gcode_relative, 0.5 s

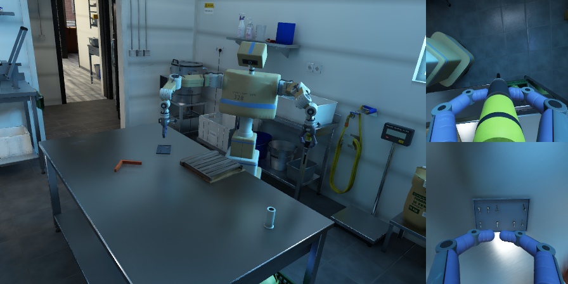R 391 -520 92, 0 1 -100, 97 23 0, 6, tips 0 -12 130, 0 11 130. L 493 421 210, -9 7 -99, 72 70 -2, 24, tips 0 22 130, 0 -19 130. Base. Camera 2332 201 894, -91 -18 -37, -22 97 7

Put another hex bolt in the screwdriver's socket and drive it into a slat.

T1 G91 G1 X0.3 Y-0.6 Z-0.5 A0.0 B0.0 C0.0 S6.4
T2 G91 G1 X0.1 Y-0.5 Z0.2 A0.0 B0.0 C0.0 S9.5
T2 M100 (thumb) 0.0 0.2 1.2
M100 (base) 0.0 -1.3 0.7
